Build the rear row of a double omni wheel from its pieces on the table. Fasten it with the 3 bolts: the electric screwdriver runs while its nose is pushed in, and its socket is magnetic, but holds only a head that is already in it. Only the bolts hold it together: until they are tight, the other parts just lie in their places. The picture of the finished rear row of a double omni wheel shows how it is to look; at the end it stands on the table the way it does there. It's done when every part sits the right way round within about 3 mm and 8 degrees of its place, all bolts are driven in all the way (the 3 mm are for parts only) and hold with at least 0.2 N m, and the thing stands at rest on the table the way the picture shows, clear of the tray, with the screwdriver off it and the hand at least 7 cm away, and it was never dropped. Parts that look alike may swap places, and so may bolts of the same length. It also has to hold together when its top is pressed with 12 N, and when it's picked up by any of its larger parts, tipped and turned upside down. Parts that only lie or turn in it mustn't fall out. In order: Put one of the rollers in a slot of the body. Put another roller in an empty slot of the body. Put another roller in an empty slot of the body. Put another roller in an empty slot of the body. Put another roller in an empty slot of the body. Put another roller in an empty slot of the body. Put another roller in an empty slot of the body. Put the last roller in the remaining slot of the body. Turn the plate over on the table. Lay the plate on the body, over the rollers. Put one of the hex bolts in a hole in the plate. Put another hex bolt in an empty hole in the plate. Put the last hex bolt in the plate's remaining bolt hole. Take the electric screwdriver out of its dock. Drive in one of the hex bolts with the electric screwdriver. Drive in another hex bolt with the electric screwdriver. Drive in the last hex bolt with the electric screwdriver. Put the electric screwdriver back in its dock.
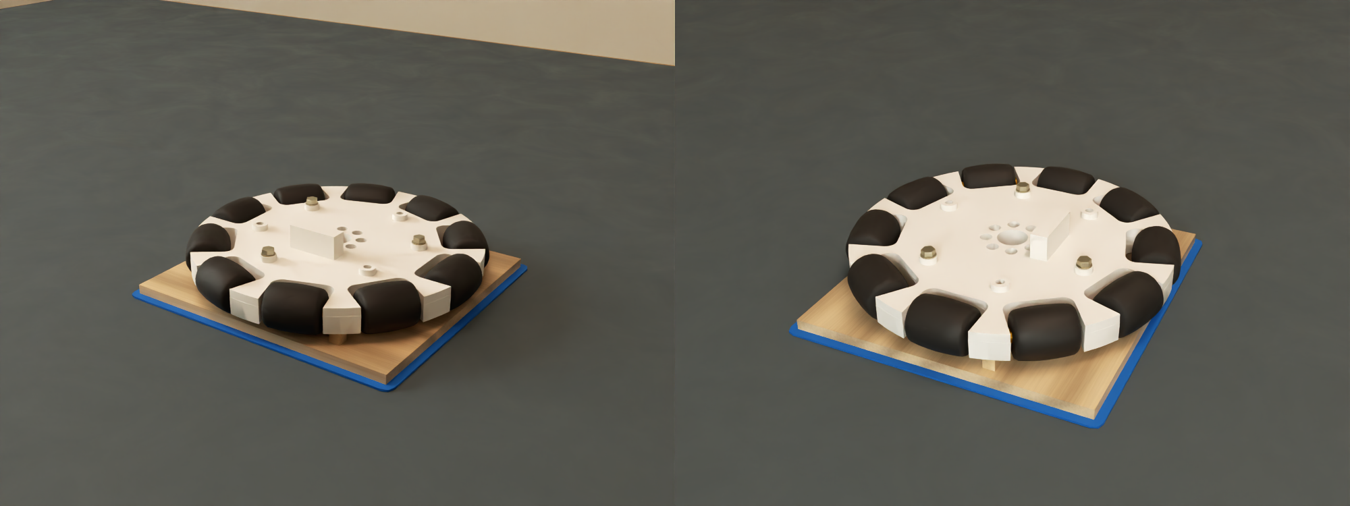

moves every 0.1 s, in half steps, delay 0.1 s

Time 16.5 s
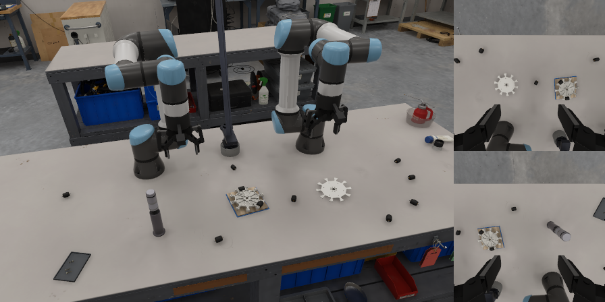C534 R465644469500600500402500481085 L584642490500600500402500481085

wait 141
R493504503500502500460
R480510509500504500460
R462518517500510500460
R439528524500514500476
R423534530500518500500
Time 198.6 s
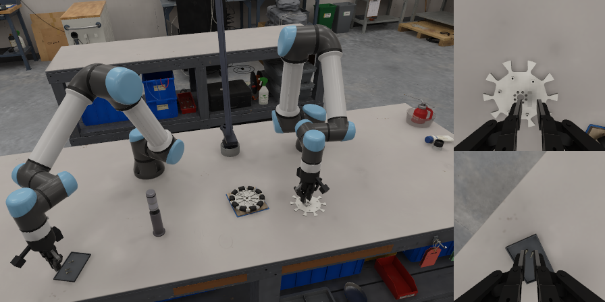C534 R356717421500600500417501556013 L580724499500600500415500448024

L497514501
hold
hold
hold
L500500500500500500476
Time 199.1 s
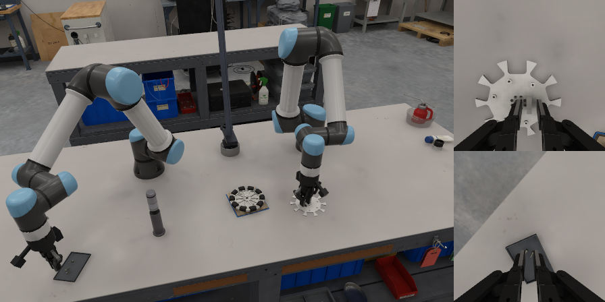C534 R356717421500600500417501556013 L580728499500600500415500448024

hold
hold
hold
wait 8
L500488500
L498472499
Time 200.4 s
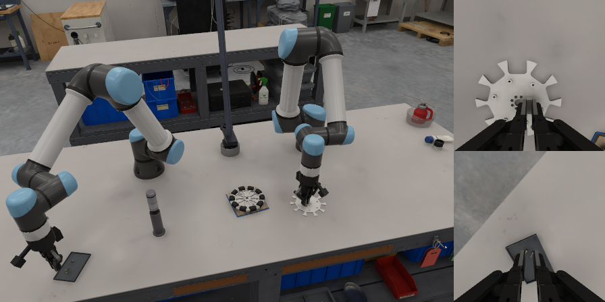C534 R356717421500600500417501556013 L580728499500600500415500448007

L481454496500502500500
L459446494500504500500
L436448489501508498500
L417458487502510501500
L405472487502512501500
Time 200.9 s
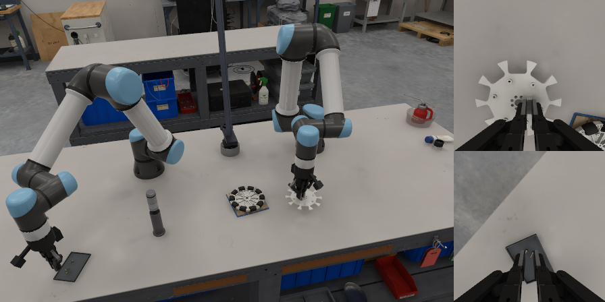C534 R356717421500600500417501556013 L574718498500600499414500450007

L398484487501512503500
L396494486499512502500
L398502483499512502500
L398504483499512502500
L399504485501512503500
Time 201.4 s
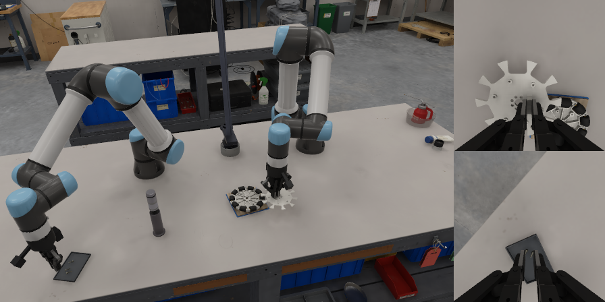C534 R356717421500600500417501556013 L544712494500600500408500461007

L411504488501510503500
L425506489499508502500
L448508489499506502500
L469510493
L486510496499502502500
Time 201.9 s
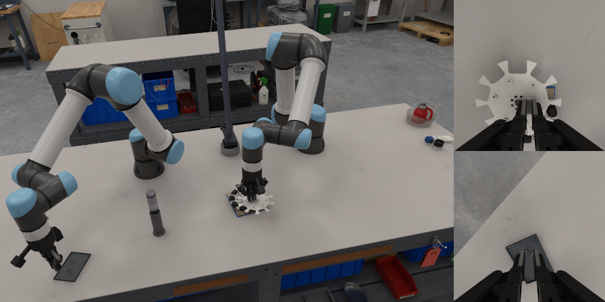C534 R356717421500600500417501556013 L523714491500600500405500469007

hold
hold
hold
hold
hold
hold
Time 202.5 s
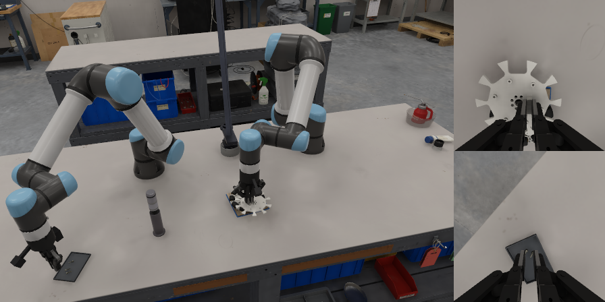C534 R356717421500600500417501556013 L521715490499600500405499470007

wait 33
L498500508
L495502520
L489504538
L480508556
L477510561
L480516556500498500500
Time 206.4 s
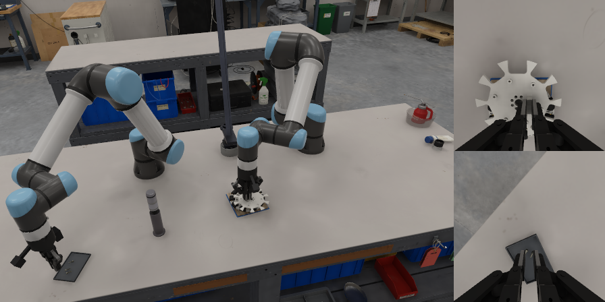C534 R356717421500600500417501556013 L518716498499600500405499470007

L488520539
L494524517
L498522503
L499514497
L501508498
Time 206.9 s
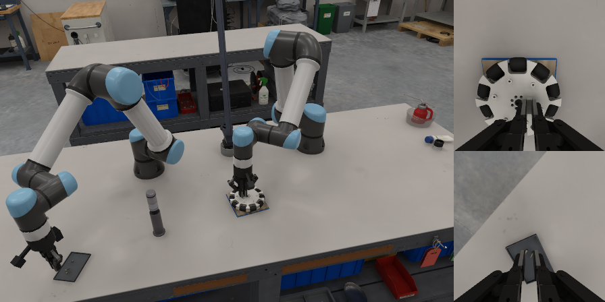C534 R356717421500600500417501556013 L515721506499600500405499469007

L502506501
L500506500
hold
hold
hold
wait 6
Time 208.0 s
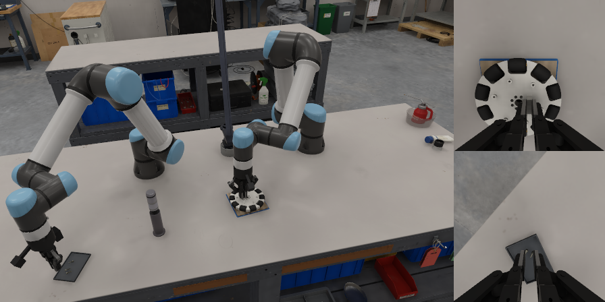C534 R356717421500600500417501556013 L515723506499600500405499469007

hold
hold
hold
hold
hold
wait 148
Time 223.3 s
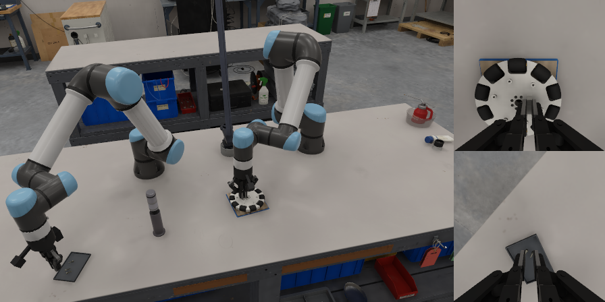C534 R356717421500600500417501556013 L515723506499600500405499469007

L500502500498500499514
R501500503501504503500 L500502500498500499513
R502500508501510503500 L500500500
R503502514498518503500 L500484500500500500500
R506502518497524505500 L506466501
R508502521498528508500 L528454503500502500500
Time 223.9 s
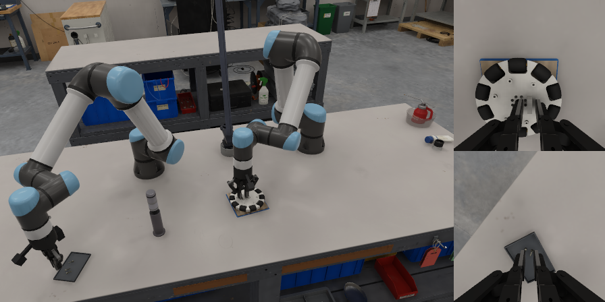C534 R357718422499600499422499562013 L515722506500600500405500469020

R507502523498532508500 L552450506
R506506525496532507500 L573456511501502498500
R508506526496532507500 L586466512501504498500
R509504524495532509500 L598472512
R509504524493532508500 L601476510500504500500
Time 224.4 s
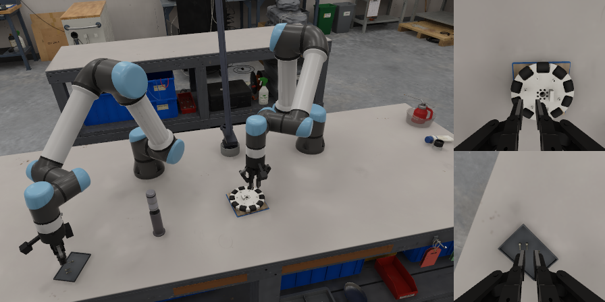C534 R359719429492600498443497582013 L530710508500600499404499471020

R508506526494530506500 L602482513501504498500
R504506524494528506500 L599490514501504498500
R503508518497524505500 L599488514501504498500
R504508512498520503500 L596486511501504498500
R505510508498512503500 L594488510502504497500
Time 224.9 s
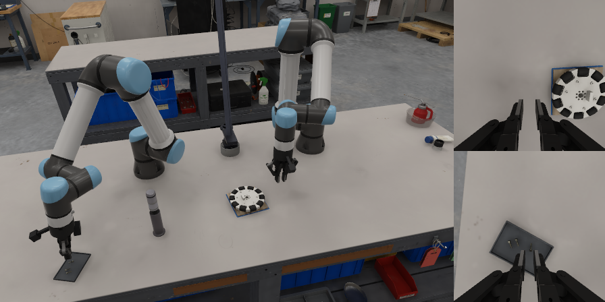C534 R360720435485599495467499594013 L557706512499600499403498474020

R501510505499506502500 L596490511502504497500
R501508503 L599486511501504498500
L600484512501504498500
L599484514501504498500
L595486513
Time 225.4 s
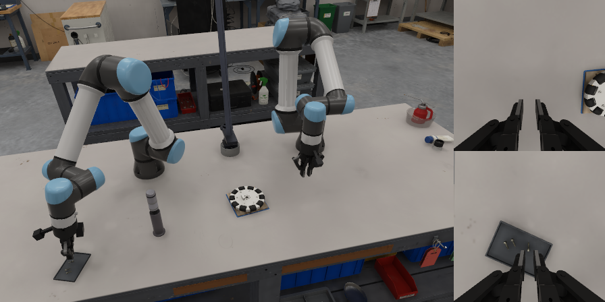C534 R361722436484599496473500596013 L581702514499600499403499478020

L581488509502502497500
L564492506502502497500
L542494504501502498500
L527498502
L513500501
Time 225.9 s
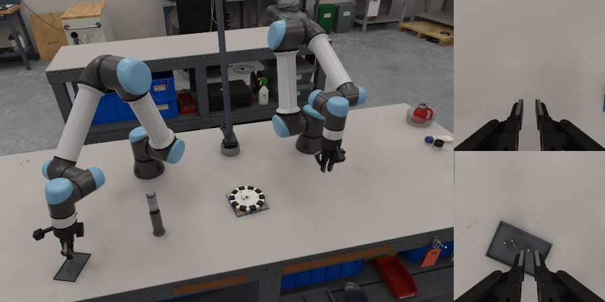C534 R361722436484599496473500596013 L603699517499600500402499480020

L504500500
hold
hold
hold
hold
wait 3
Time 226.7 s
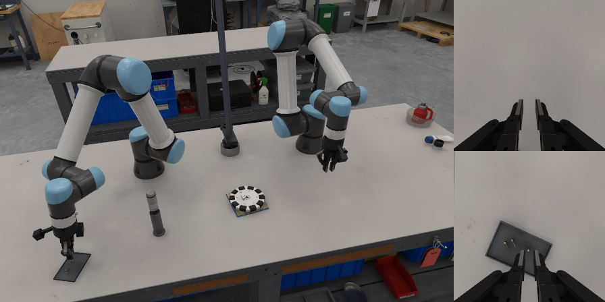C534 R361722436484599496473500596013 L604699517500600500402500480020

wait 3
R500510500
R499522497
R501528498
R501522498
R500514500
R499512502
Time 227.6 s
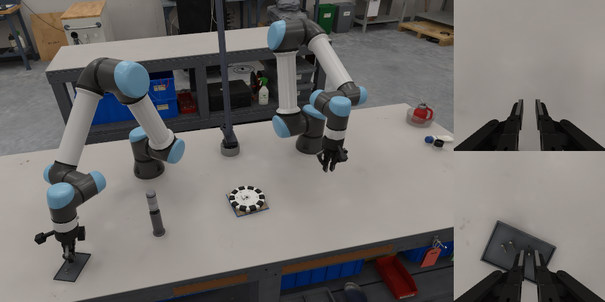C534 R361727435484599496473500596013 L604699517500600500402500480020

R500508500
R501506498
hold
hold
R500502500500500500493
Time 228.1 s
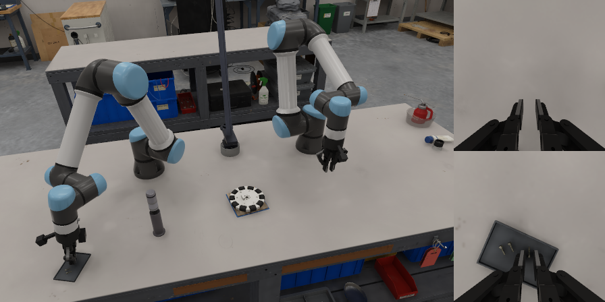C534 R361729435484599496473500596013 L604699517500600500402500480020

R500502500500500500493
hold
hold
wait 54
R503494499
R508478498
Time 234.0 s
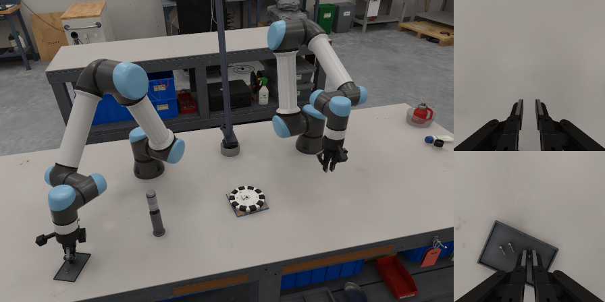C534 R361729435483599496473500596006 L604699517500600500402500480020

R529466494505496499500
R561466492513490494500
R589470493519488493500
R603474492521488492500
R606480492522486490500
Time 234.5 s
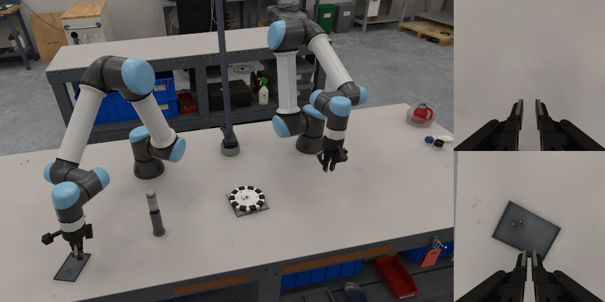C534 R373721434487599502467493594006 L604699517500600500402500480020

R608482491522486487500
R608486491523486486500
R604490491523486486500
R606490492523486486500
R608488495521486485500
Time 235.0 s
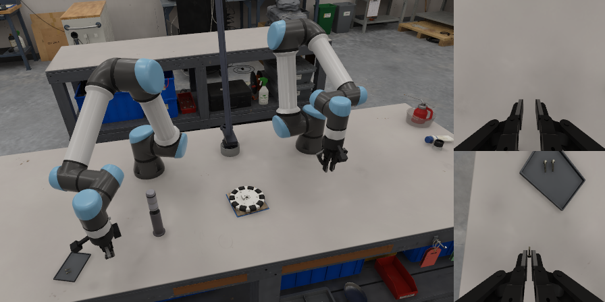C534 R402717432495598521454479586006 L604699517500600500402500480020

R610488499522486483500
R611490502522486483500
R607492509522486483500
R603492518523486481500
R603494527524488480500
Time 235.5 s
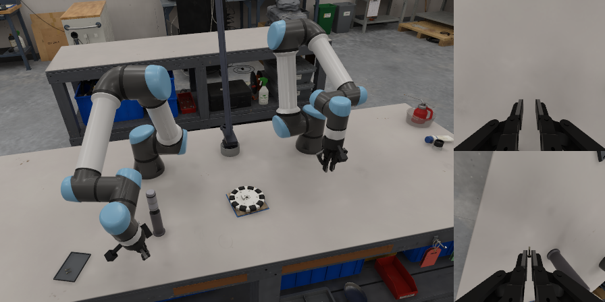C534 R431714432504592539439471574006 L604699517500600500402500480020

R600494535522488478500
R600496544523486477500
R596500549523486477500
R591500558523488477500
R583498567521490477500
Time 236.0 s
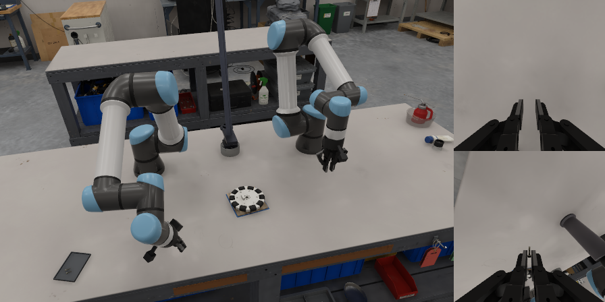C534 R458712442513580559425469558006 L604699517500600500402500480020

R580498577521490477500
R572500581519490476500
R567500583519492476500
R563500585519492476500
R562502591519492476500
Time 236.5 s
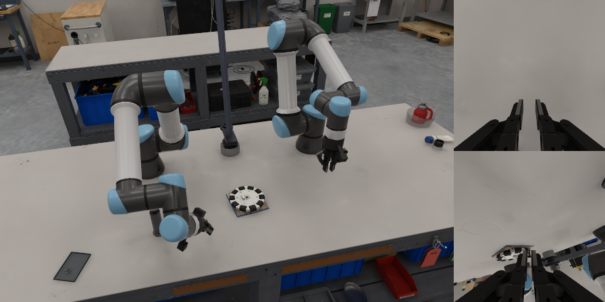C534 R479712462521565573414476546006 L604699517500600500402500480020

R559504592518494478500
R562506594516494477500
R563508589516494477500
R561510584516496477500
R556512578516496477500
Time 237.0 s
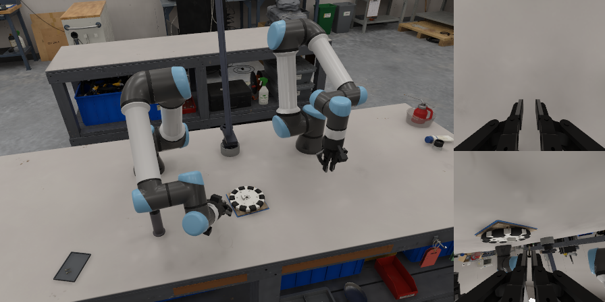C534 R496713487527548584407488536006 L604699517500600500402500480020

R548516571515496479500
R541522560513498482500
R527526540509500489500
R514524520
R507516504
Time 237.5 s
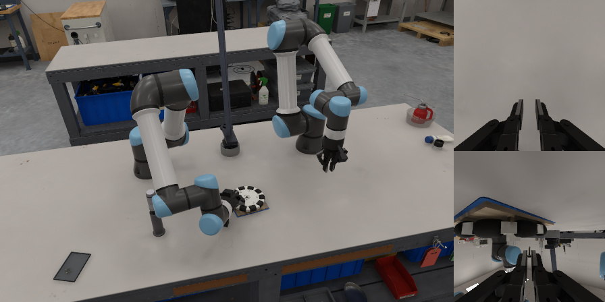C534 R508718504530533590405499532006 L604699517500600500402500480020

hold
hold
hold
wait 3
R500500500501500498500
R500502500
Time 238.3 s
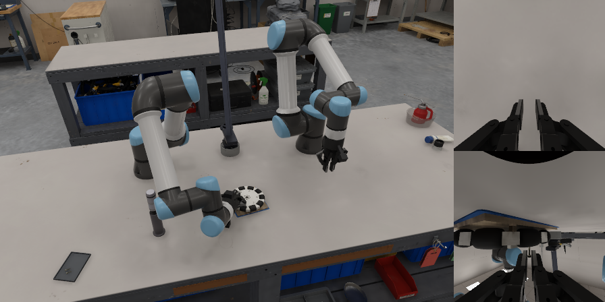C534 R509720505531532590405500533006 L604699517500600500402500480020

R498504499502500497500
R498506499
R500508500502500497500
hold
R500504500
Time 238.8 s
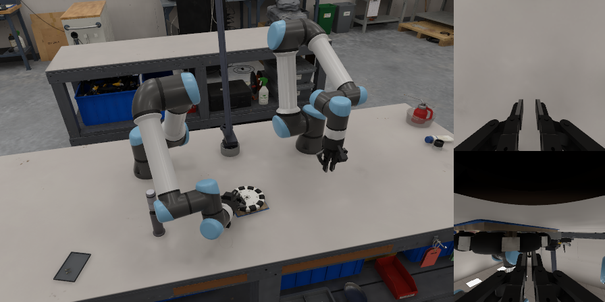C534 R509721505531530590405502532006 L604699517500600500402500480020

hold
R499502502
hold
R498502499
hold
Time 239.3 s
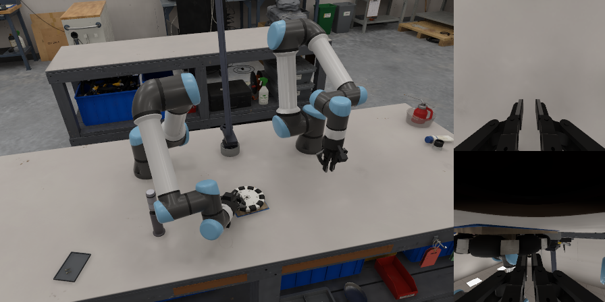C534 R508722505532530590405502532006 L604699517500600500402500480020

R500502500
R502502501
hold
R500500500
hold
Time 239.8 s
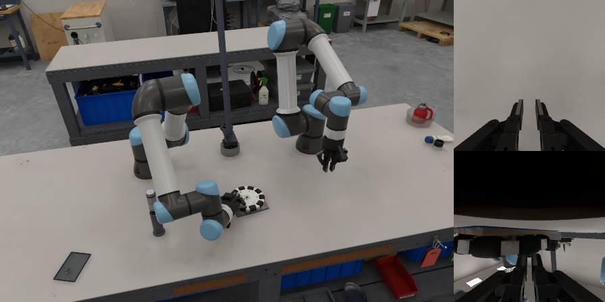C534 R508722505532530590405502532006 L604699517500600500402500480020

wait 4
R502500501
hold
R502500501
R502500501
hold
R502502501
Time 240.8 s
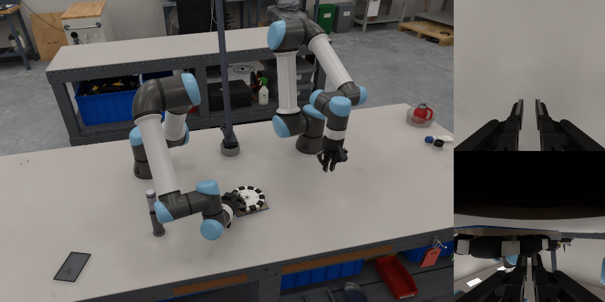C534 R509722505531530590405502532006 L604699517500600500402500480020

hold
R500500500
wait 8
R499500502
hold
hold
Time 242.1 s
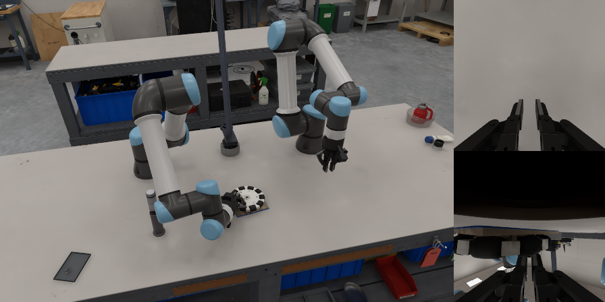C534 R509722505532530590405502532006 L604699517500600500402500480020

R500502500
hold
R500500500
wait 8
R499500497
R499502497
hold
R500502500
